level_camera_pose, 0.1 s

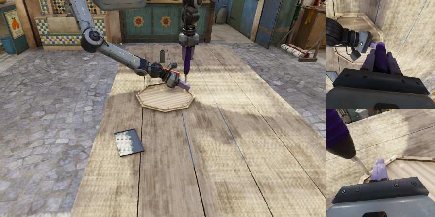R 145 558 1100, 89 45 -12, -13 0 -99, 0. L 136 393 1137, 0 100 0, 99 0 17, 33. Base. Camera 595, 0 54 84, 100 -1 0
R536640525589545488487500401000 L534598534500600500599500517033 B500500500

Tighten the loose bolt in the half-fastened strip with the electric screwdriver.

R536641525588546488487500401000 L534599534500600499599500516001
